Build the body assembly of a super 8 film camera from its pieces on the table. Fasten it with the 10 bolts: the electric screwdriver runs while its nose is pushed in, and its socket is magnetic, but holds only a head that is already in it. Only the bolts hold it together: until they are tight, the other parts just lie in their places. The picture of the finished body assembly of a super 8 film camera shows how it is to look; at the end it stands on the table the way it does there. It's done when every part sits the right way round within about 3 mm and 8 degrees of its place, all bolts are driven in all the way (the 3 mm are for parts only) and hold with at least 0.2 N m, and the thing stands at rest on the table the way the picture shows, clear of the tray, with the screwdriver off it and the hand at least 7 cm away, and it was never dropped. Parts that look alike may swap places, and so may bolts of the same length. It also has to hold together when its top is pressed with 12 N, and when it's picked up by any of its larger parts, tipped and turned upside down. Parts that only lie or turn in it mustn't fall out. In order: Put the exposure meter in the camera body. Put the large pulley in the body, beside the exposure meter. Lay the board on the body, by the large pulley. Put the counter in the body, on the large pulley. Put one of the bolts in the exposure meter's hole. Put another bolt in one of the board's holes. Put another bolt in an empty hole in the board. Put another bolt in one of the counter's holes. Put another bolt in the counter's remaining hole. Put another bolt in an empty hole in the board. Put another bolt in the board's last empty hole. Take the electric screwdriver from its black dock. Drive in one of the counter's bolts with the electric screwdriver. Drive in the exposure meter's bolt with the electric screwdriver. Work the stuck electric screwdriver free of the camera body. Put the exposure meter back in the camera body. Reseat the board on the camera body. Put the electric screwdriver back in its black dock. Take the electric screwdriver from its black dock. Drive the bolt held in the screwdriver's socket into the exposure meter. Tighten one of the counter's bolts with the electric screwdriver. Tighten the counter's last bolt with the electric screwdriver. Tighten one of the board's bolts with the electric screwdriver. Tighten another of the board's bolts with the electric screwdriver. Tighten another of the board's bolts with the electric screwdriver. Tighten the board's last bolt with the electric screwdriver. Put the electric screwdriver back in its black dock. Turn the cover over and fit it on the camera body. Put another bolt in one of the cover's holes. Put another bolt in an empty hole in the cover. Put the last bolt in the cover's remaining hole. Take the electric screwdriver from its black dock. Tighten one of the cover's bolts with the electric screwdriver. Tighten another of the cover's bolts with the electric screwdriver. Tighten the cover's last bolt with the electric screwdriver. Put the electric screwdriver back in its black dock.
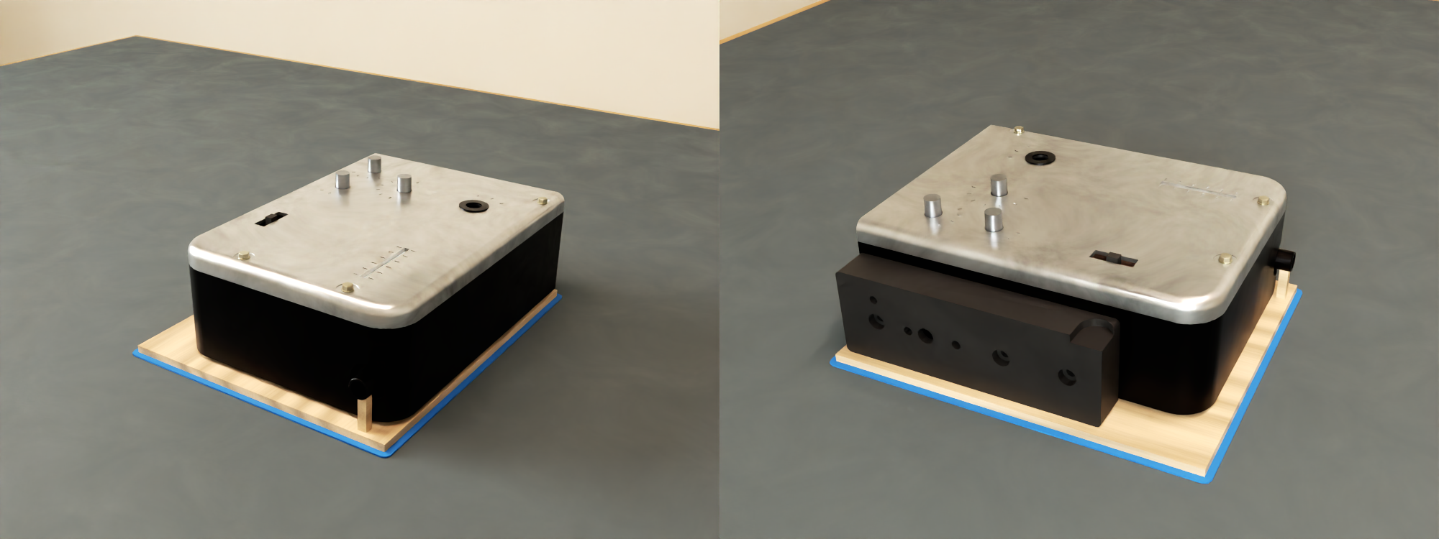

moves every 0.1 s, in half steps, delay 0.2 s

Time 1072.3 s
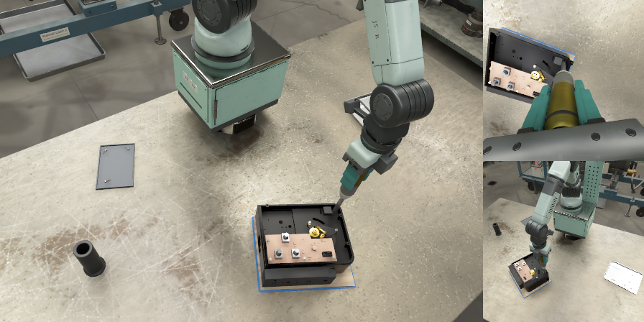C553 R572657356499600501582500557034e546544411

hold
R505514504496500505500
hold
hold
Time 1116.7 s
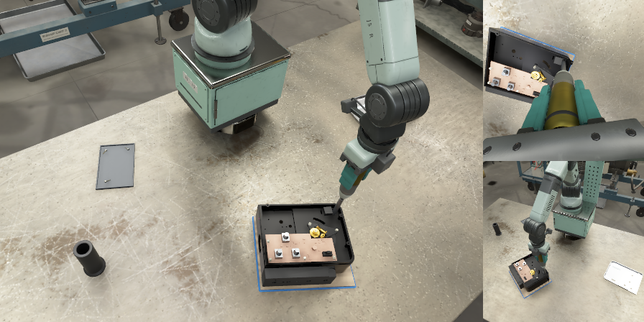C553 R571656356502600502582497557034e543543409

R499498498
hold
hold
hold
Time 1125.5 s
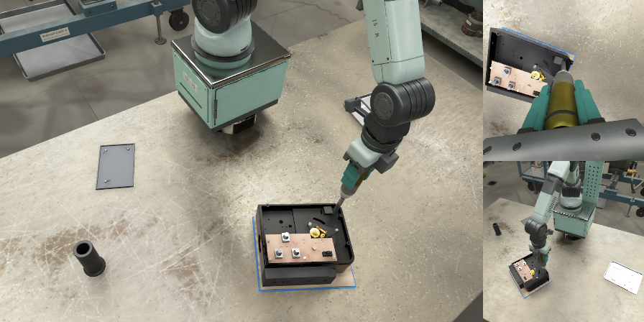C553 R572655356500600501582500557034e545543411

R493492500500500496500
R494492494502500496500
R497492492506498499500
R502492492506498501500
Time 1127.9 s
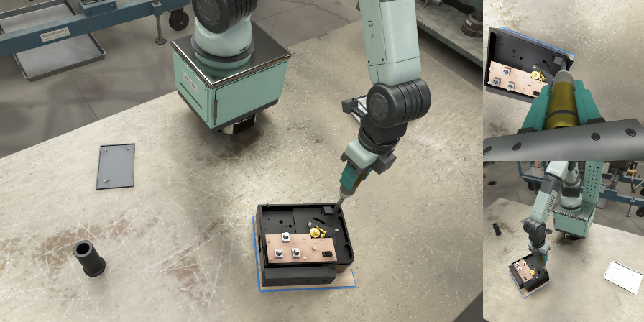C553 R571655356502600503582497557034e543543409

hold
hold
hold
hold
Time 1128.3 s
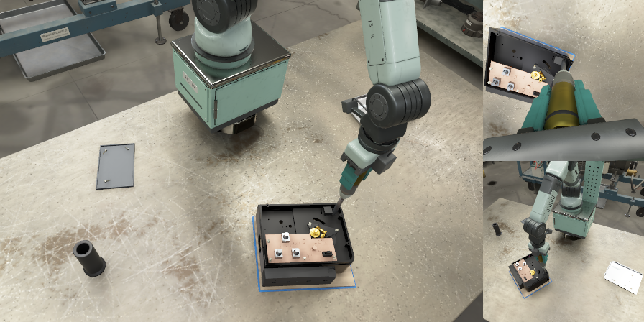C553 R571655356502600503582497557034e543543409

hold
hold
hold
hold
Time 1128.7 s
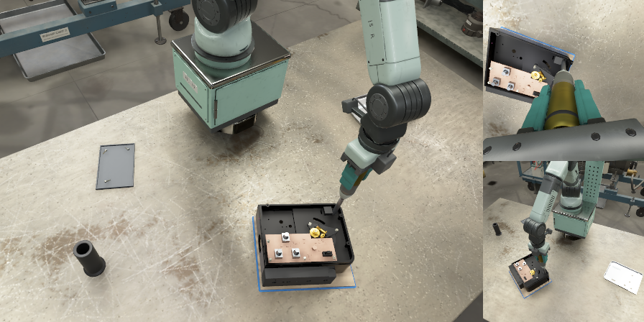C553 R571655356502600503582497557034e543543409

hold
hold
hold
hold
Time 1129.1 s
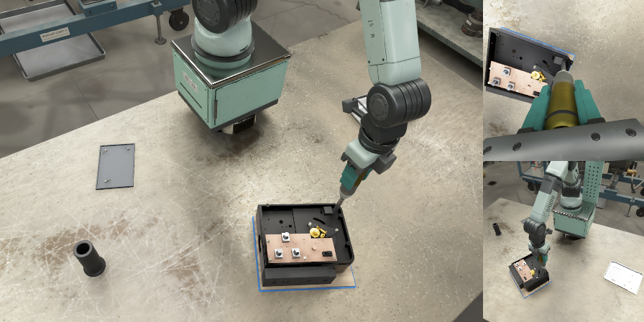C553 R571655356502600502582497557034e543543410

hold
hold
hold
hold
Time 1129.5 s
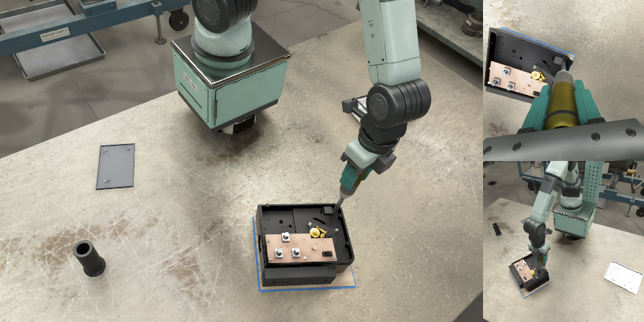C553 R571655356502600503582497557034e543543409

hold
hold
hold
hold
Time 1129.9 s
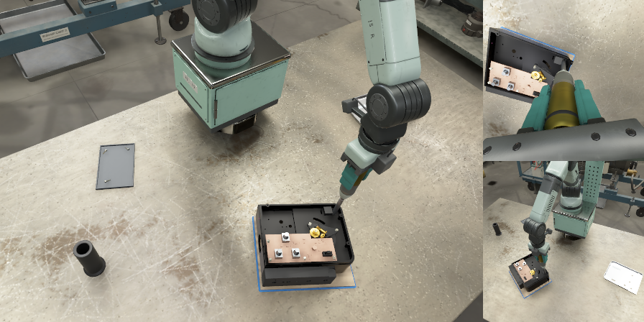C553 R571655356502600503582497557034e543543409

hold
hold
hold
hold
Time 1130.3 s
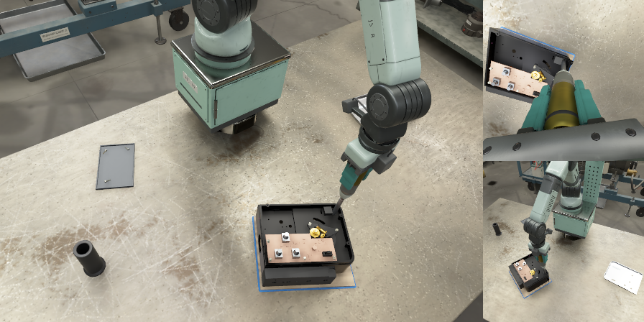C553 R571655356502600503582497557034e543543409

hold
hold
hold
hold
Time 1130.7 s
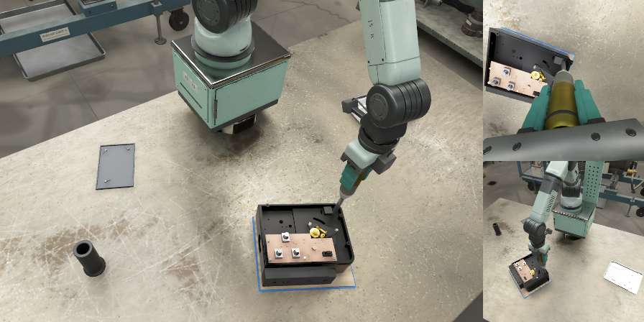C553 R571655356502600503582497557034e543543409

hold
hold
hold
hold
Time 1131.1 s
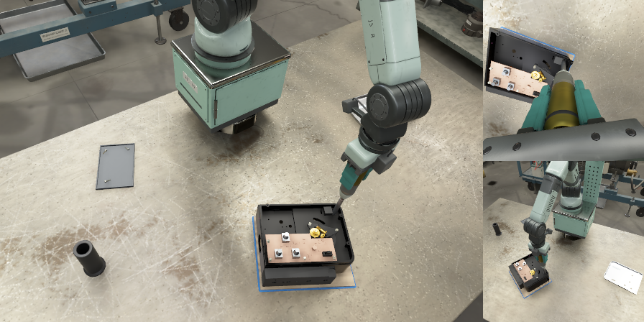C553 R571655356502600503582497557034e543543409

hold
hold
hold
hold
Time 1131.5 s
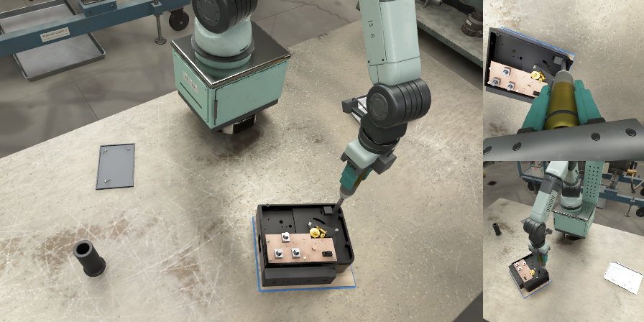C553 R571655356502600503582497557034e543543409

hold
hold
hold
hold
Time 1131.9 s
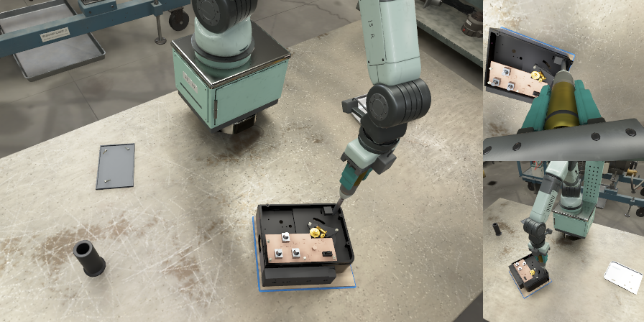C553 R571655356502600503582497557034e543543409

hold
hold
hold
hold
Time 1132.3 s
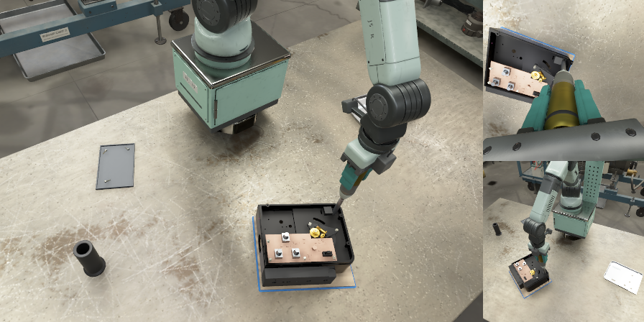C553 R571655356502600503582497557034e543543409

hold
hold
hold
hold
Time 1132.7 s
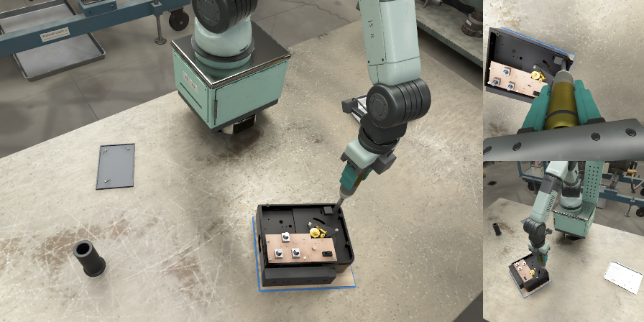C553 R571655356502600503582497557034e543543409

hold
hold
hold
hold
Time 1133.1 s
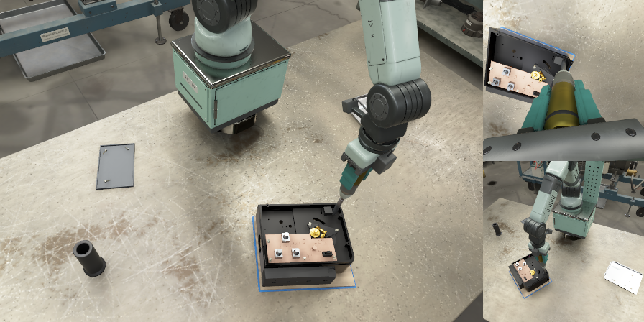C553 R571655356502600503582497557034e543543409

hold
hold
hold
hold
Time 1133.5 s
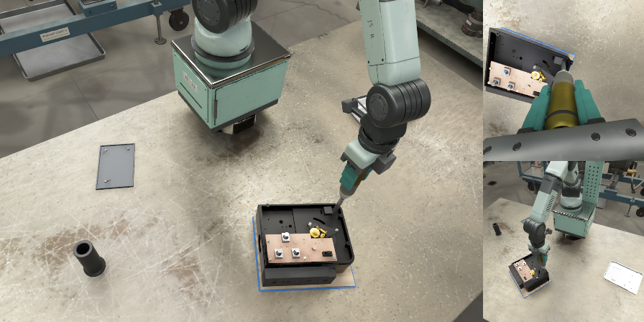C553 R571655356502600503582497557034e543543409

hold
hold
hold
hold
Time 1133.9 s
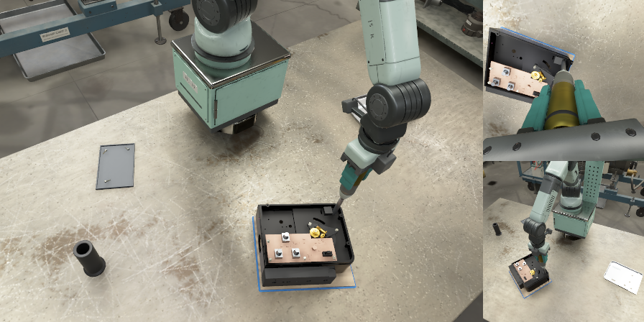C553 R571655356502600502582497557034e543543409

hold
hold
hold
hold
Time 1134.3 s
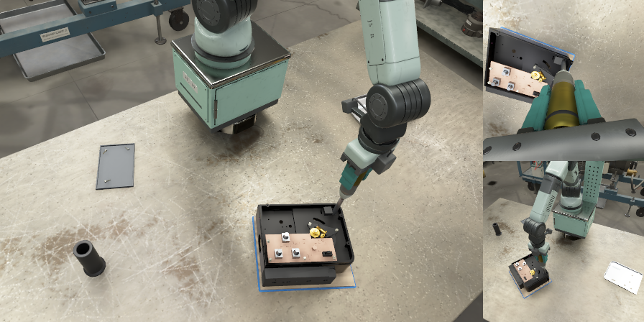C553 R571655356502600503582497557034e543543409

hold
hold
hold
hold
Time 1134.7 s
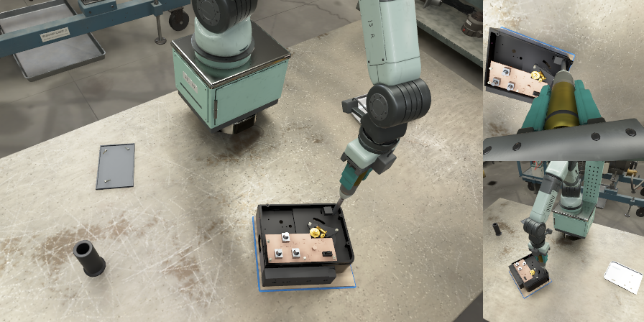C553 R571655356502600503582497557034e543543409

R498492501
R498492504497500499500
R499492506496500500500
R503492505495500503500
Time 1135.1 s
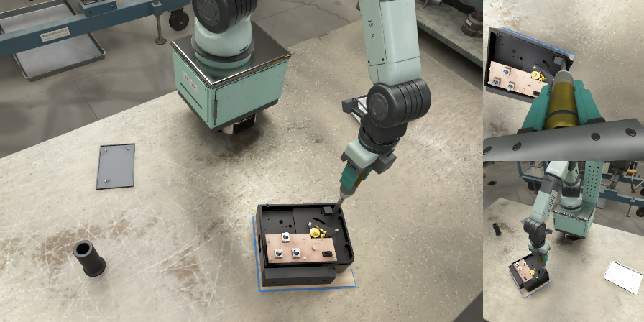C553 R571655356502600502582497557034e543543410

R505492504496500505500
R508492502498500508500
R508492497501500506500
R505492492505500504500
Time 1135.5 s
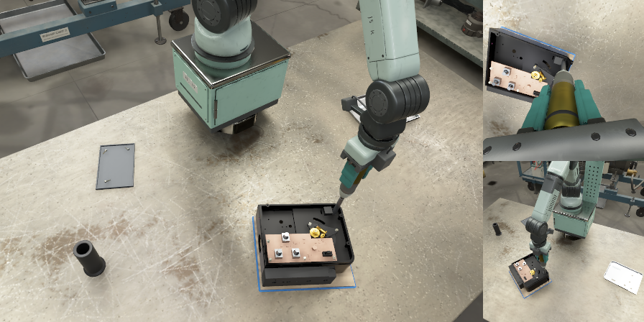C553 R571655357502600500582499557034e543542411

R502492492506498501500
R497492492505498497500
R493494497501500494500
R491494501499500494500
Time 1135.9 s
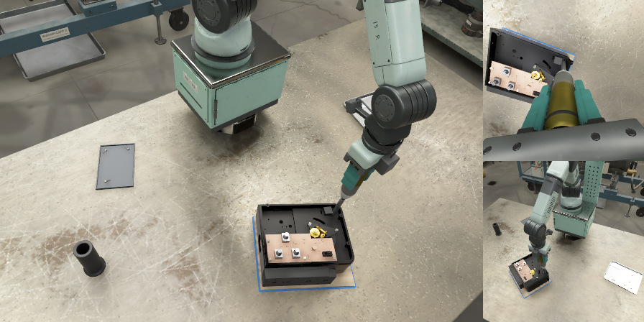C553 R572655355500600503582498557034e544544409

R492492505495500496500
R494492509493500497500
R501492509491500501500
R507492507493500504500
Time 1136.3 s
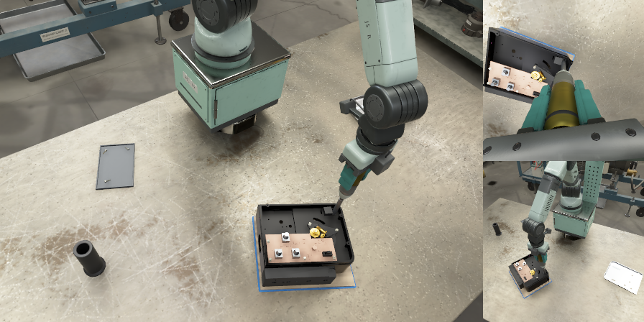C553 R570655356504600503582495557034e542542409

R509492504497500507500
R512492500499500510500
R508492495503500508500
R505492492505500504500
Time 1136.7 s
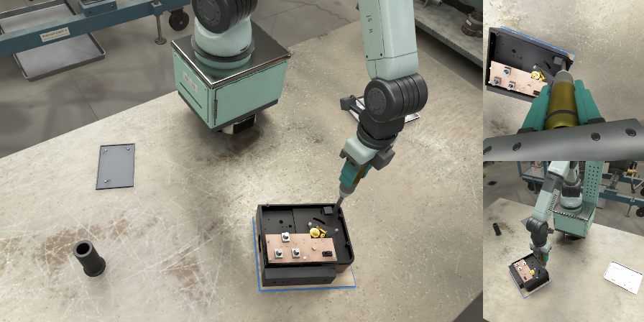C553 R571655357502600500582499557034e543542411

R499492491506500501500
R497492492503500498500
R492492495501500494500
R491492501499500494500
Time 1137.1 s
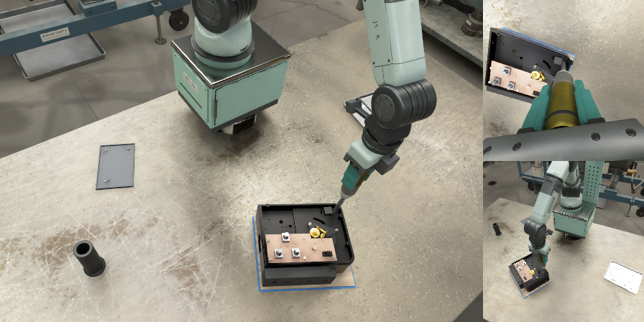C553 R572655355500600504582498557034e544544409

R493492507495500496500
R496492509493500497500
R502492511493500500500
R507492507493500504500
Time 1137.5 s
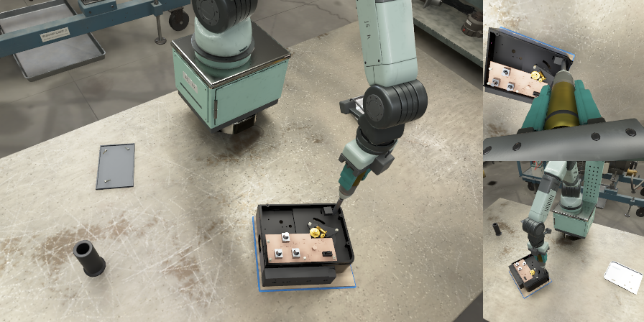C553 R570655356504600502582495557034e542542409

R509492504495500508500
R511492498501500509500
R508492495503500508500
R506492494505500504500
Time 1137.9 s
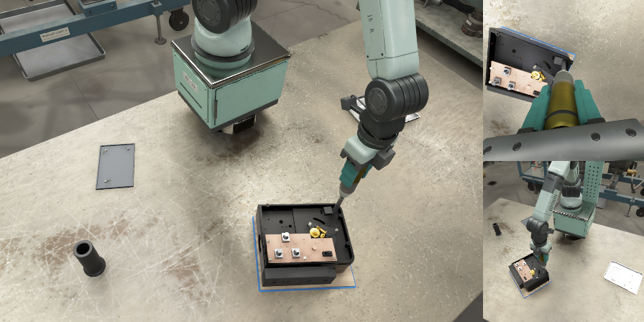C553 R571655357502600499582499557034e543542411

R500492493506500501500
R496492493505500497500
R491492496501500494500
R491492501499500494500
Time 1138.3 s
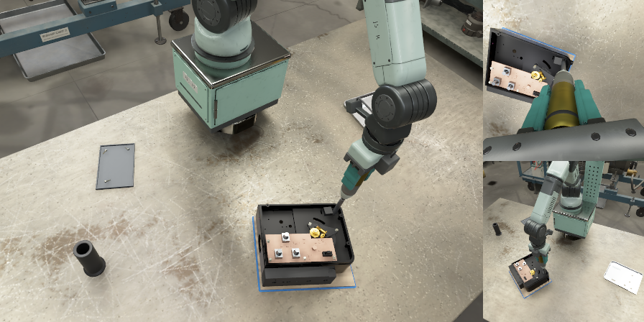C553 R572655355500600503582498557034e544544409

R492492505495500496500
R496492509493500497500
R501492509492500503500
R507492507493500504500
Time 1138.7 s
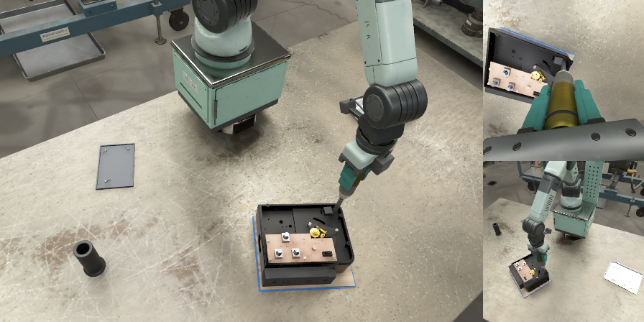C553 R570655356504600503582495557034e542542409

R509492504495500508500
R512492500499500510500
R508492495503500508500
R505492492505500504500
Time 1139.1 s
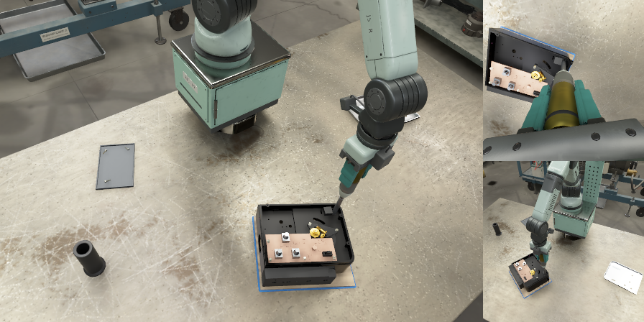C553 R571655357502600499582499557034e543542411

R500492493506500501500
R496492493503498498500
R493492497501500494500
R491492501499500494500
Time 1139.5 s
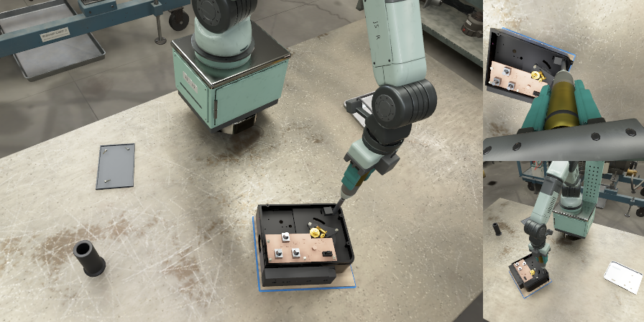C553 R572655355500600503582498557034e544544409

R494492506495500496500
R496492509493500497500
R502492511491500501500
R505492508493500504500
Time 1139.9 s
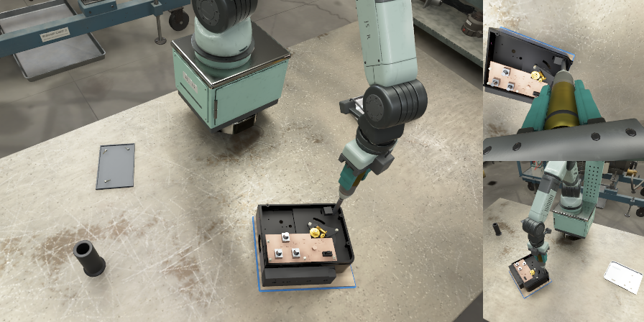C553 R570655356504600503582495557034e542542409

R509492504497500507500
R511492498501500509500
R510492496503500508500
R506492494505500504500
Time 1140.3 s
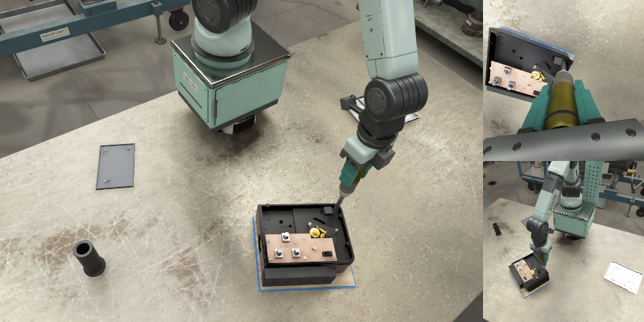C553 R571655357502600499582499557034e543542411

R502492492506500501500
R496492493505500497500
R492492495501500494500
R491492501499500494500
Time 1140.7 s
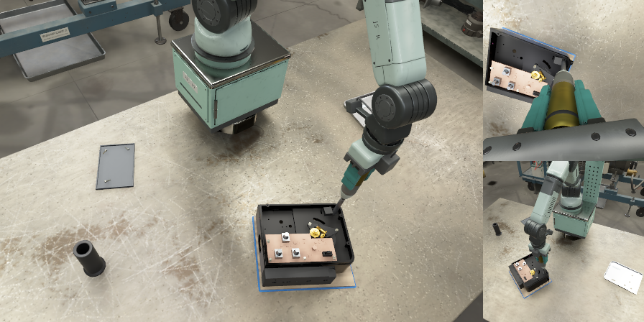C553 R572655355500600503582498557034e544544409

R494492506495500496500
R496492509493500497500
R501492509491500501500
R504492507493500504500
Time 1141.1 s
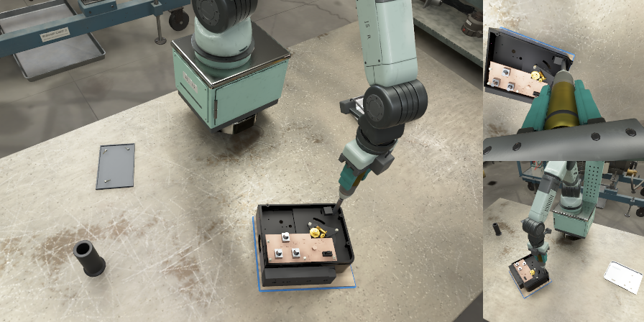C553 R570655356504600503582495557034e542542409

R509492504497500507500
R512492500499500510500
R508492495503500508500
R505492492505500504500
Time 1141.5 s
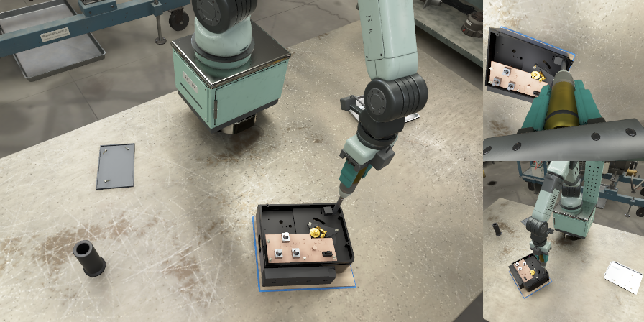C553 R571655357502600500582499557034e543542411

R502492492506500501500
R496492493503500498500
R492492495501500494500
R491492501499500494500
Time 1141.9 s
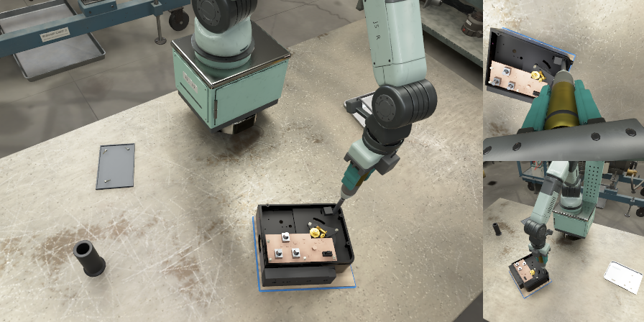C553 R572655355500600503582498557034e544544409

hold
R501492502498500501500
R504492502498500504500
R503492501
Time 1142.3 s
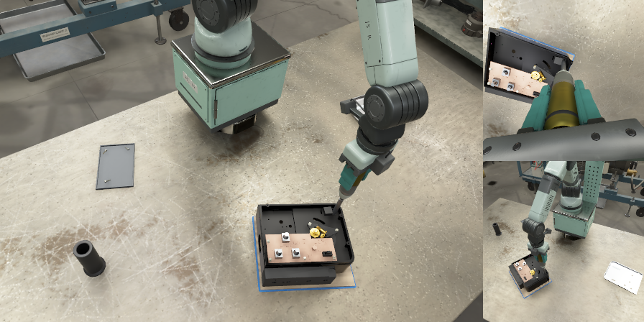C553 R570655355503600503582495557034e542543409

R499492498500500500500
hold
hold
hold
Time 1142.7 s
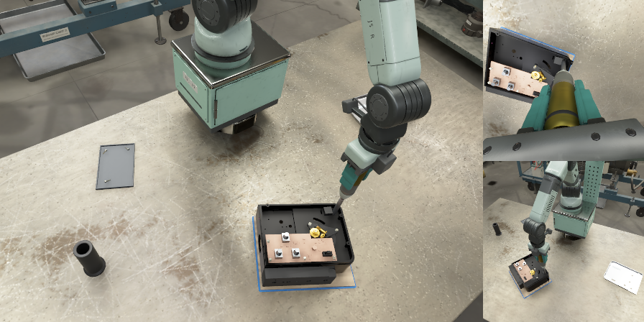C553 R571655356502600503582497557034e543543409

hold
hold
hold
hold
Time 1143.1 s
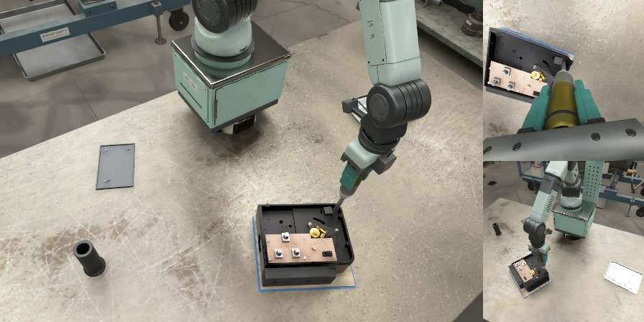C553 R571655356502600503582497557034e543543409

hold
hold
hold
hold
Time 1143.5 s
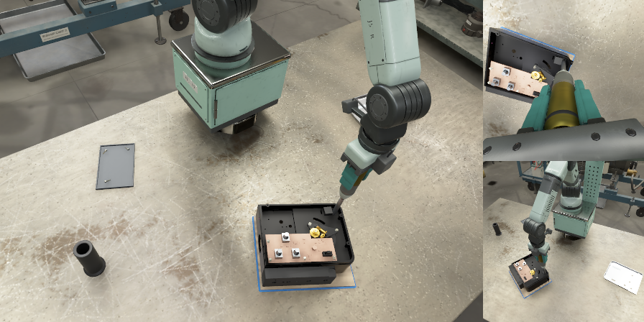C553 R571655356502600503582497557034e543543409

hold
hold
hold
hold
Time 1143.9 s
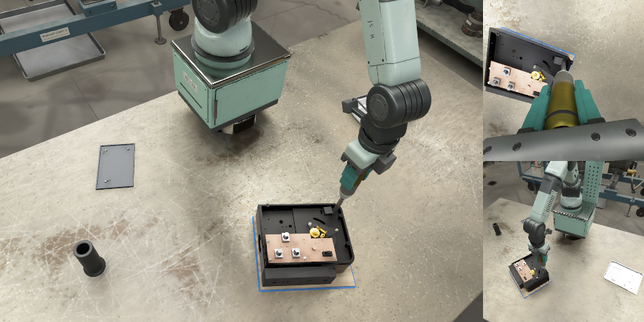C553 R571655356502600503582497557034e543543409

hold
hold
hold
hold
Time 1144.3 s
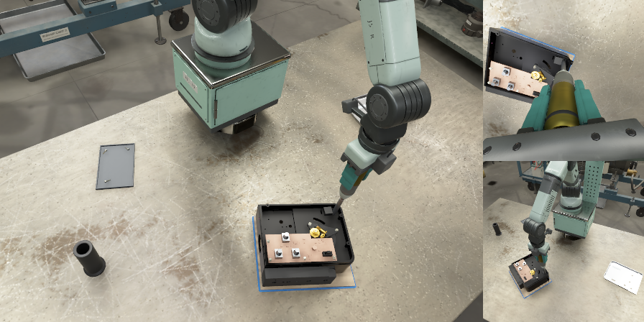C553 R571655356502600503582497557034e543543409

hold
hold
hold
hold
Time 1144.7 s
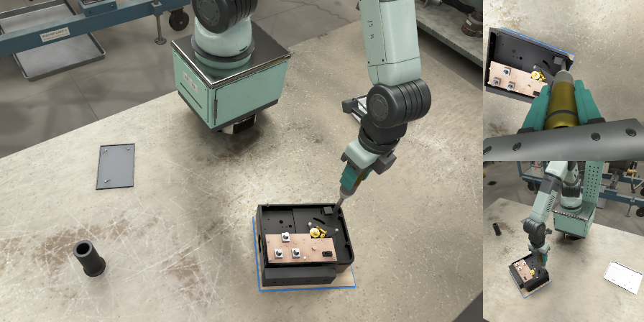C553 R571655356502600503582497557034e543543409

hold
hold
hold
R500492500
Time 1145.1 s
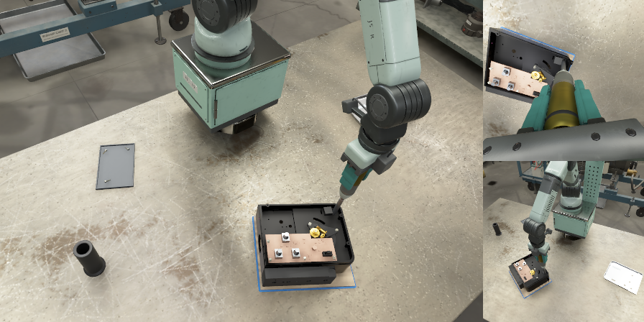C553 R571655356502600503582497557034e543543409

hold
hold
hold
hold
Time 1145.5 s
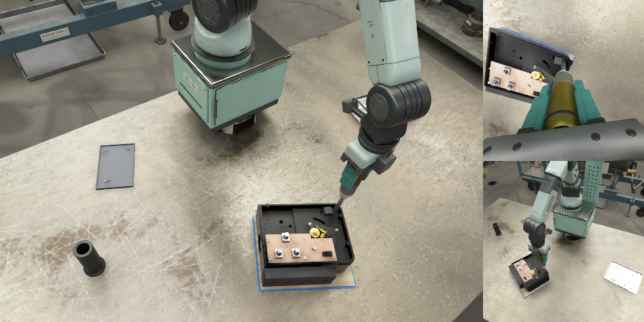C553 R571655356502600503582497557034e543543409

hold
R502492499499500503500
R504492500
R506492501499500506500
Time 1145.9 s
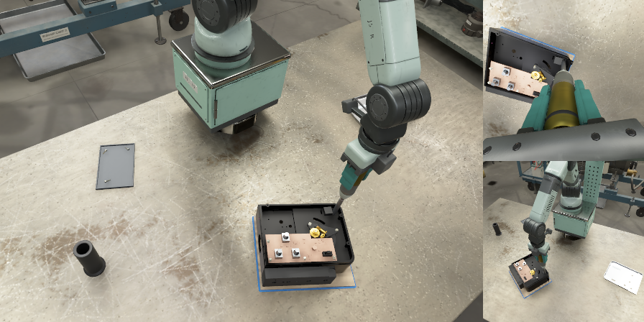C553 R571655356502600503582497557034e543543409

R508492505496500505500
R505492508493500504500
R498492508493500500500
R494492509493498497500
